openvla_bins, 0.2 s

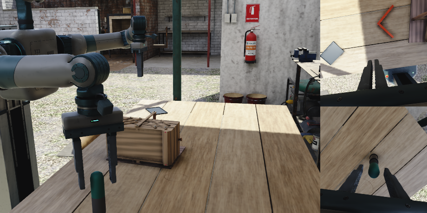R -147 172 765, 2 97 25, -93 11 -36, 62. L -103 -168 1699, 1 96 27, -24 27 -93, 7. Base. Camera 1329, -2 -96 -26

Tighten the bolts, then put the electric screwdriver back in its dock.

128 105 122 128 128 128 123 128 128 128 128 128 128 17 128 128 128
